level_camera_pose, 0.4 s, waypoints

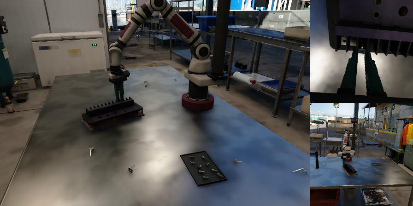R -186 416 1015, -1 100 2, -83 0 -56, 13. Camera 480, -1 40 92, 100 2 0
R454604504499600502417500444013

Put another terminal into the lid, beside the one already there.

R454604503499600502417500444010
